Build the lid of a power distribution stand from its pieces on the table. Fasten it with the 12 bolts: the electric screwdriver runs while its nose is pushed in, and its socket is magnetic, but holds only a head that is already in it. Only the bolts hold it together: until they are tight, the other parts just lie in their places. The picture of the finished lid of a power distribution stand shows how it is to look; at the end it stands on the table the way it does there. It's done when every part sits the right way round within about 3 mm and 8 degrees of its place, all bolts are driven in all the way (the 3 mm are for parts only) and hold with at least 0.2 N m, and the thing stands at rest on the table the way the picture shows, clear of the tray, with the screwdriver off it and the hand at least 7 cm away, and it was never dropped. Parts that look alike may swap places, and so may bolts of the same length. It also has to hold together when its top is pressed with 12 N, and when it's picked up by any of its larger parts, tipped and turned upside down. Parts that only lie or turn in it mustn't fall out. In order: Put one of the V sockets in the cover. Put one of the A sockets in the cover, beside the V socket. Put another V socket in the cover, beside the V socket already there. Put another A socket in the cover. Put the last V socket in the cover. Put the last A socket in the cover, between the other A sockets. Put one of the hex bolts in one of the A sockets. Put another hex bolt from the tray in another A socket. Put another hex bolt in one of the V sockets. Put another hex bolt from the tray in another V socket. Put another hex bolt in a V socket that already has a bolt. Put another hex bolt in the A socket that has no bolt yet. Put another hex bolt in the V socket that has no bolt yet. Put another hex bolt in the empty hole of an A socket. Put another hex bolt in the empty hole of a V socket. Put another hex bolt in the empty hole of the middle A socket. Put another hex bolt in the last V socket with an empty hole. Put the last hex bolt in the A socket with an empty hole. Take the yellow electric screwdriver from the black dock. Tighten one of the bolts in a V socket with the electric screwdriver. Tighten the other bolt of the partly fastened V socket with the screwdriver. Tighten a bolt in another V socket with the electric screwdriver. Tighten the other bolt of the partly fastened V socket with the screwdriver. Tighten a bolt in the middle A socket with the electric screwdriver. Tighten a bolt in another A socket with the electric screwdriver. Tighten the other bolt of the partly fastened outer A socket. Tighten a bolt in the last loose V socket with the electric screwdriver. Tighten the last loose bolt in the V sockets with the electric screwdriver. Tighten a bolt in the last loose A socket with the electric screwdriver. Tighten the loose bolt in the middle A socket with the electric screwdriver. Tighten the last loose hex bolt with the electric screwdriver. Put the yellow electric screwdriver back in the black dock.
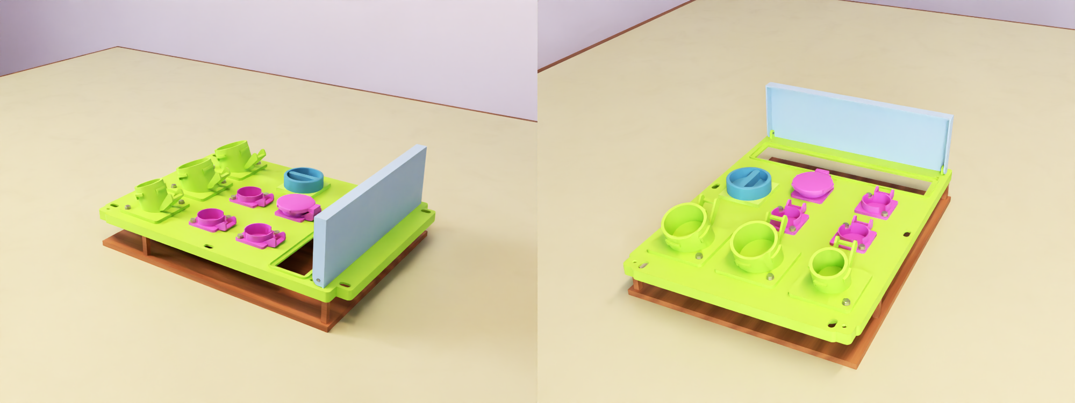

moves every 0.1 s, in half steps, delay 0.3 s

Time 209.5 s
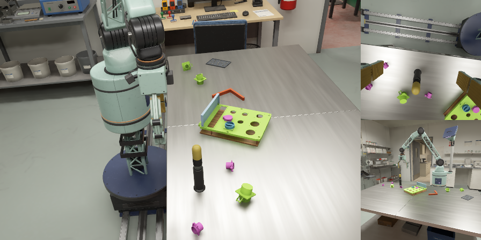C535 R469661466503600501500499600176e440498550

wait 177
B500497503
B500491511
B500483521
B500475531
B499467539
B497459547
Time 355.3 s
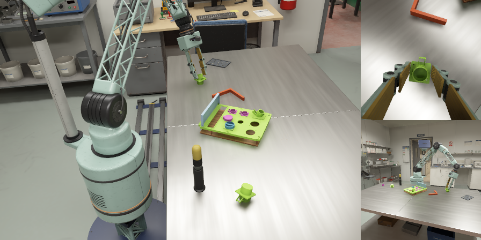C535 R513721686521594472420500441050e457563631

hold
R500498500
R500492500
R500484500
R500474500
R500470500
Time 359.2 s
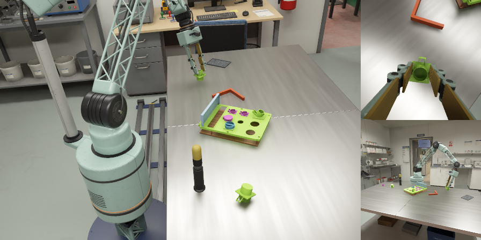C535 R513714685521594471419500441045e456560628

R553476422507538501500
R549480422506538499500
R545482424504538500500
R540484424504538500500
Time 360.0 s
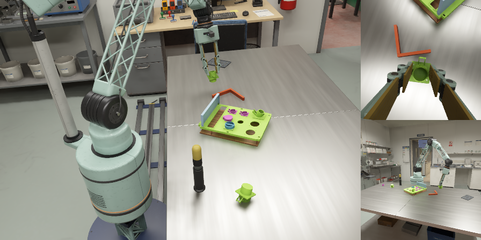C535 R531705656509597475401505485045e470548606

R528488430503538501500
R527492433503538501500
R526492436504540500500
R526492436504540498500
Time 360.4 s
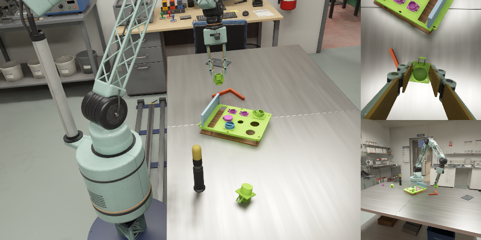C535 R537702640503597478401506513045e475543595

R524494432502538499500
R524492432502538499500
R524490432502538499500
R523492433503538501500
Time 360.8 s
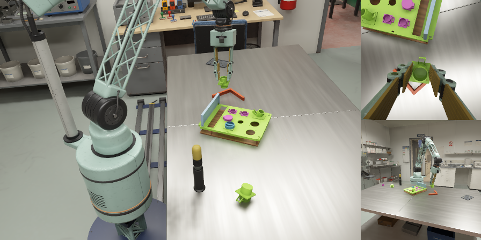C535 R543700626497598482409505541045e480540585

R521498434503538501500
R521498434500538500500
R519498435500538500500
R517498436500538500500
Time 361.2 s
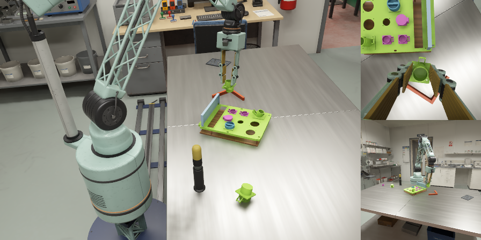C535 R547699612492599486424503565045e484538575

R516500434500538500500
R518500433500538500500
R517500431500538500500
R517498431501538502500
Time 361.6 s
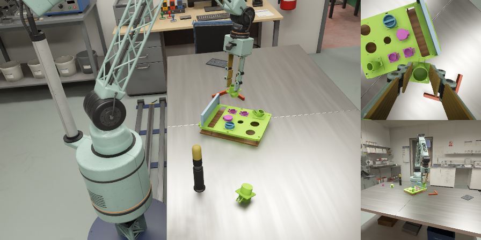C535 R550699598488599490445502584045e487536565

R516498429501538502500
R516500429500538500500
R514502428500538500500
R513504427498538501500
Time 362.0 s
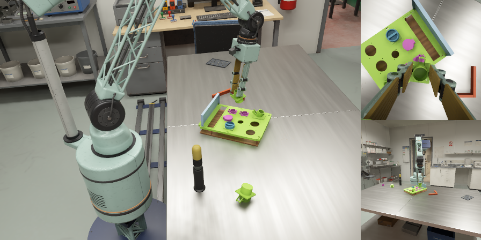C535 R554699584486599496471500596045e490535555

R515504426499538503500
R514506424499538503500
R512508420499538503500
R513510418499538503500
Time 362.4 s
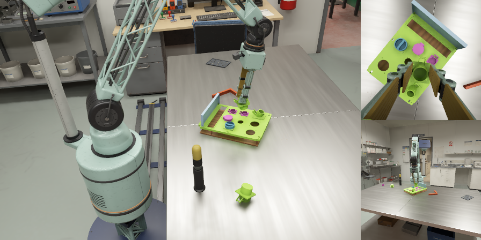C535 R556699569484599501499499600045e493534545

R513510418499536503500
R508512422497534504500
R505518433497530504500
R501526457497518504500
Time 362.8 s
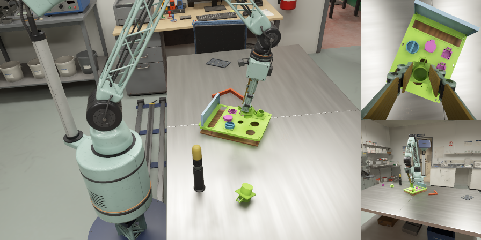C535 R559701553483598507527498596045e496534534

R501534479496508502500
R502532495
R502522499
R500510500
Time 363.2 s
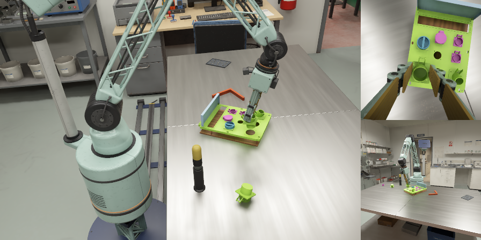C535 R560704540482598512547498588045e499535524

hold
hold
R500500500
hold
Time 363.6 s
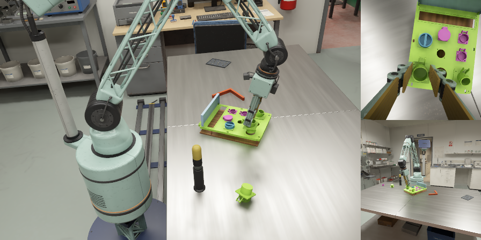C535 R560709539481598510548500588045e503538525

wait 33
R498504501
R497508499
R497508499
R497504499
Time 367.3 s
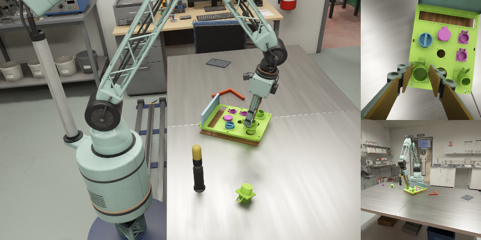C535 R560710539482598510548500588045e503538525

R498502501
R498500501
R496500502
hold
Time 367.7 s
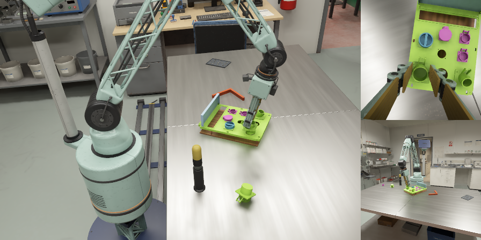C535 R559711539482598510548500588045e503538525

R500502500
R502502499501500502500
R504502498503500505500
R504500498504500507500
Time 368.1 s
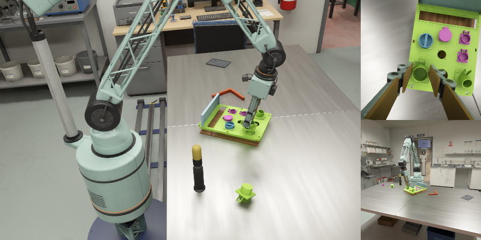C535 R559711539482598510548500588045e503538525

R505500497504500509500
R505500497504500509500
R505502497504500509500
R504504498504502509500
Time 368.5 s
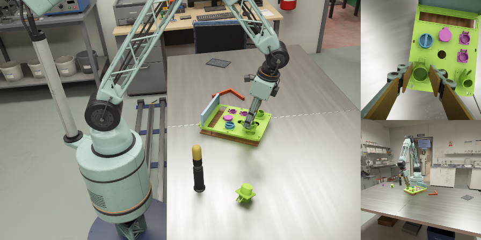C535 R559711539478597511548500588045e505540524

R505504497504502507500
R505504497504500507500
R504506498
R504508498502500504500
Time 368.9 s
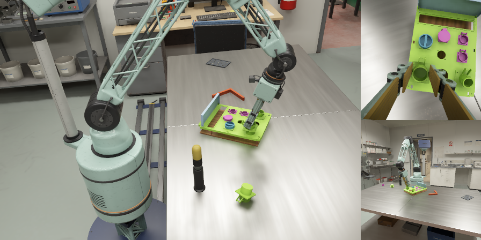C535 R560712538472595515548501588045e510543523

R502508499
R502508499
R500508500
R500508500
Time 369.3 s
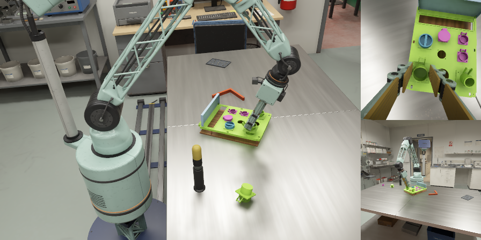C535 R561713538469594516548501588045e513546522

R498508501
R500508500
R499508498
R499508498
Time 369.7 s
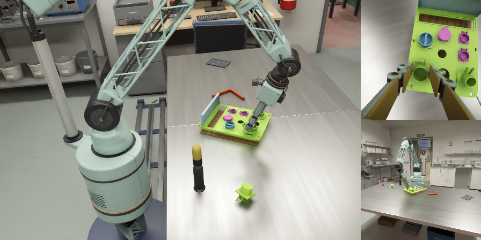C535 R561715538469594516548501588045e515547522

R500508500
R500508500
R500508500
R500506500
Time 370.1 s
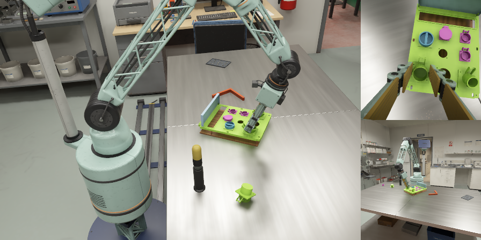C535 R561717538469594517548500588045e516548521

hold
R500502500
hold
hold
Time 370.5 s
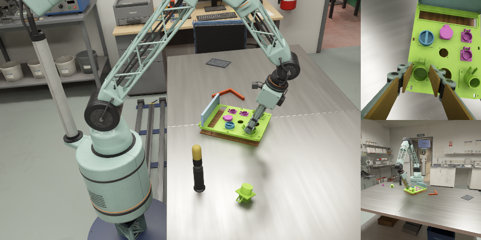C535 R561718538469594516548501588045e517549522

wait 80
R500502500500500500514
R500502500500500500506
hold
hold
R500498500
R502492499
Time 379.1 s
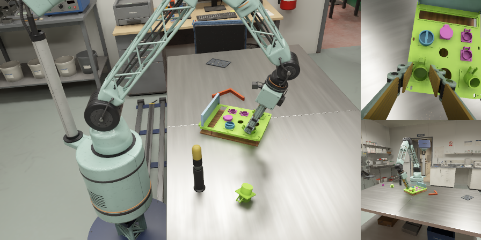C535 R561718538469594516548500588050e516549522

R505484497
R511476495
R512470488500500500490
R505468462500498500500
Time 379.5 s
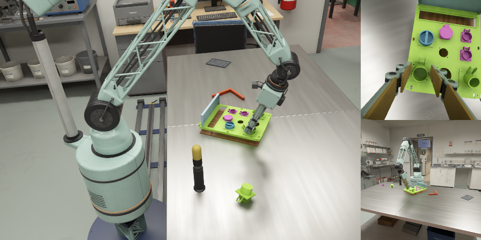C535 R561717538469594516548500588051e516548522

R497472430499498498500
R488480403498498496500
R482488393498496496500
R477494391498496496500
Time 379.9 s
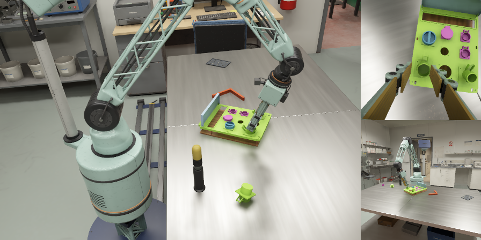C535 R563711532470594516547500588043e514546520

R474498390496494496500
R473496393494494496500
R476496393494494496500
R477498391494494496500
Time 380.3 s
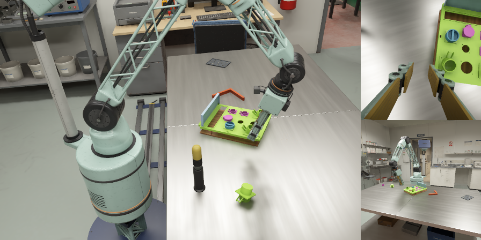C535 R559709510473595516546498589041e508542508

R477500391493494495500
R475500392493494495500
R475498392493494495500
R476498389493492495500
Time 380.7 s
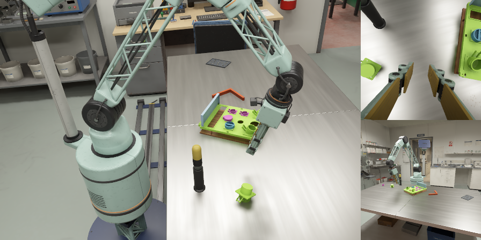C535 R554708488476596514543497590041e503540496

R476500389493492495500
R476500389493494495500
R477500391493494495500
R477500391491494496500
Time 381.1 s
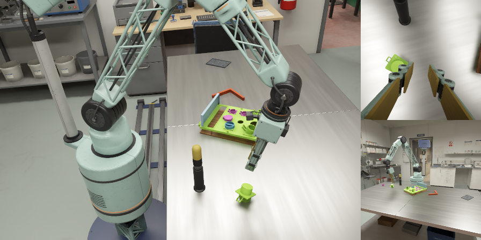C535 R549708465480597512539497592041e497538485

R475500392491494496500
R474500394493494495500
R474500394494494496500
R473504393494494496500
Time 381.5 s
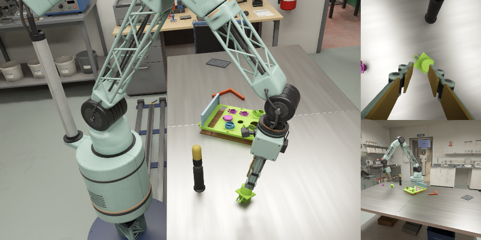C535 R544708442484598509536497593041e492538474

R474508390494496496500
R472508389494496496500
R475506392494496496500
R479510403494496496500
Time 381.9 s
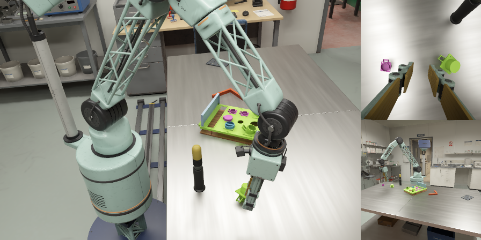C535 R538708420487599507532497595041e488539464

R486518418494496496500
R490524449
R496524478
R499516494
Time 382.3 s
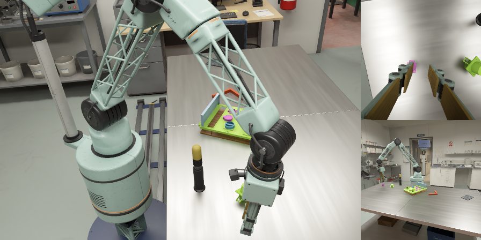C535 R533710399490599506530497595041e484542452

R500508500
hold
R500500500
hold
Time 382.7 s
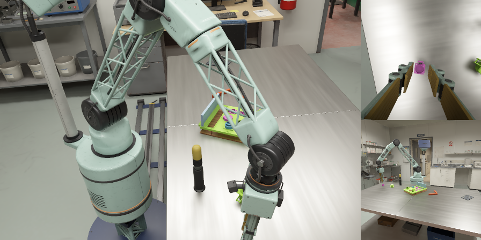C535 R532714394490599504529499596041e484545447

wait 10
R500502500
R500506500
R498514501
R496520502
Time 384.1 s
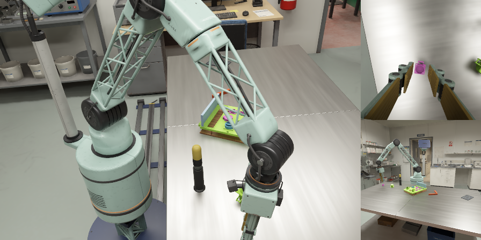C535 R532714394491599503529500596041e484545448

R496526502
R498526501
R498526501
R497526499
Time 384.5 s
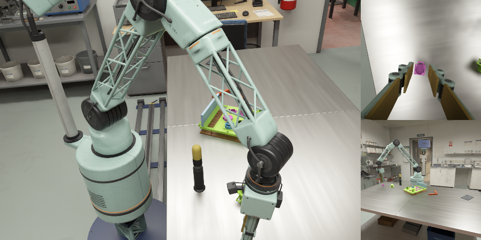C535 R532716394490599503529499596041e485546447

R497526499
R500522500
R500514500
R500510500
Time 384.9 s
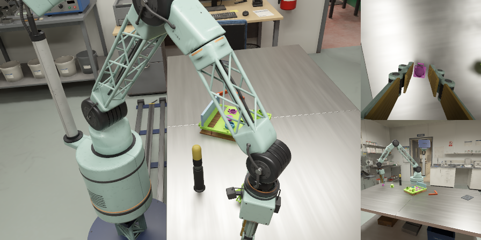C535 R531722394490599504529499596041e487549445

R499508498
hold
hold
hold
